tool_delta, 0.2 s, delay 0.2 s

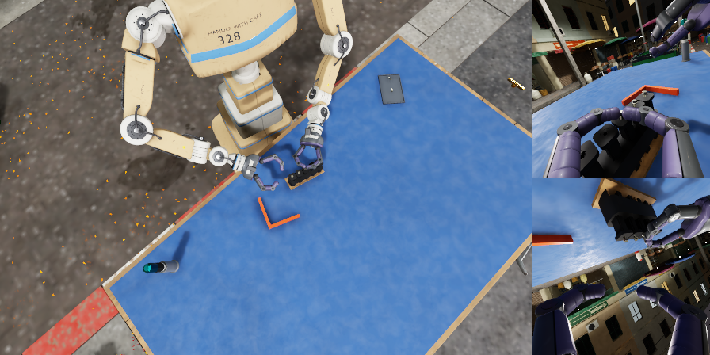R 6 976 282, 92 31 -25, 37 -42 83, 40, tips 0 -29 130, 0 28 131. L 100 1039 331, -25 6 -97, -93 27 26, 1, tips 0 9 130, 0 -8 131. Base. Camera 1136, -5 96 28, 100 5 0

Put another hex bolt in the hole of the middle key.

R500500500500500500499t500500500i500500500 L500498504500500500499t500497499i500504498 B500500500
